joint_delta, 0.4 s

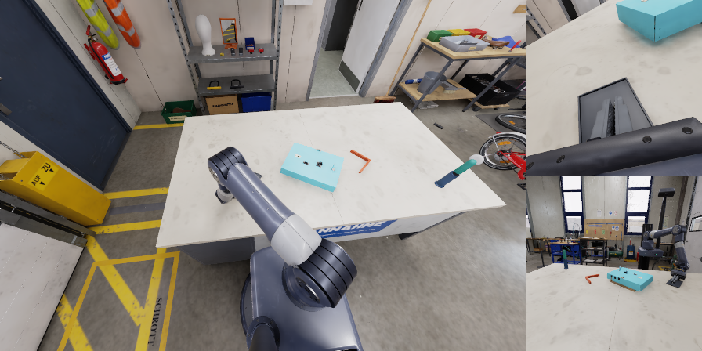R joints -37 86 69 -88 61 -29, 592 153 17, 66 -60 -45, -67 -75 0, 6. Torso joints 586. Base. Head -6 54. Camera 14 147 842, 58 -6 -81, -10 -99 0

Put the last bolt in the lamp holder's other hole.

R507478512513496507497
